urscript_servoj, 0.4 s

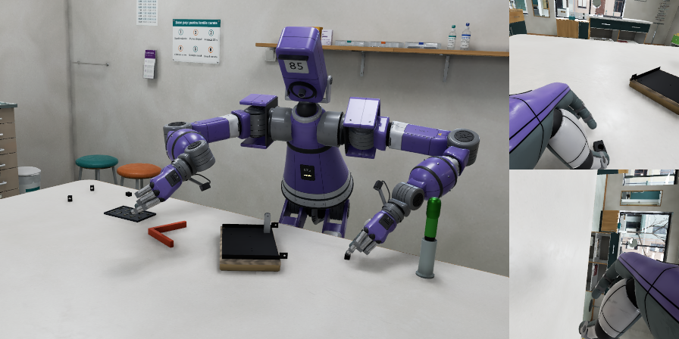R joints 115 39 -83 85 21 -75 15, 716 -290 911, 28 -77 -57, 94 34 1, 23, tips 15 21 124, 15 73 125, 6 44 74, -10 40 66. L joints 83 89 -76 123 77 -16 48, 449 237 795, 1 -62 -78, -100 -1 -1, 23, tips 15 -20 124, 15 -73 126, 7 -43 74, -10 -41 66. Torso joints 308. Base. Camera 1805 409 1324, -92 -32 -23, -34 94 4
servoj([2.0062, 0.6877, -1.4500, 1.4881, 0.3687, -1.3117, 0.2605]) # right
rq_move(195) # right
set_thumb([0.015, 0.021, 0.124]) # right
set_index([0.015, 0.073, 0.125]) # right
set_middle([0.006, 0.044, 0.074]) # right
set_ring([-0.010, 0.040, 0.066]) # right
servoj([1.4435, 1.5564, -1.3331, 2.1491, 1.3418, -0.2737, 0.8416]) # left
rq_move(194) # left
set_thumb([0.015, -0.020, 0.124]) # left
set_index([0.015, -0.073, 0.126]) # left
set_middle([0.007, -0.043, 0.074]) # left
set_ring([-0.010, -0.041, 0.066]) # left
set_torso([0.308])
set_base([0.000, 0.000, 0.0000])

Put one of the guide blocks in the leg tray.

rq_move(194) # right
set_ring([-0.010, 0.040, 0.067]) # right
servoj([1.4399, 1.5534, -1.3343, 2.1473, 1.3229, -0.2722, 0.8563]) # left
set_index([0.015, -0.073, 0.125]) # left
set_base([0.000, 0.000, 0.0002])
